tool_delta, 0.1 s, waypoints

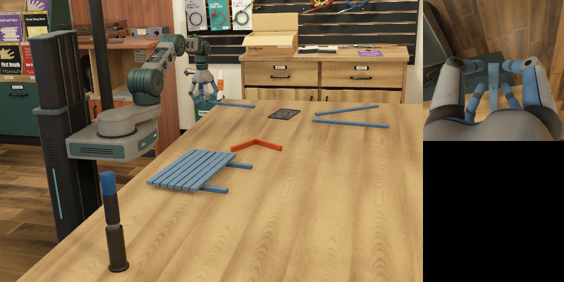R -70 627 2469, 0 100 0, 97 0 25, 58, tips 0 -39 158, 38 0 158, 0 38 158, -38 0 158. Base. Camera 1400, -2 32 95, 100 5 0

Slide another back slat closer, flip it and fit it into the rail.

R499500499500500500490t500505500i494500500m500495500r506500500 B500500500
